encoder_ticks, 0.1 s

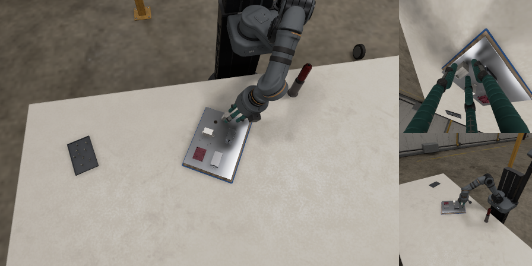R joints -26 53 26 102 -42 66 -1, 477 -178 61, -17 -30 -94, 46 82 -34, 44. Torso joints 593. Base. Camera 935 -365 1002, -40 4 -92, 14 99 -2
1748,2646,2342,3207,1570,2794,2042,44,593,0,0,2048

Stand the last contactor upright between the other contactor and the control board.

1746,2654,2353,3216,1572,2768,2055,44,593,0,0,2048
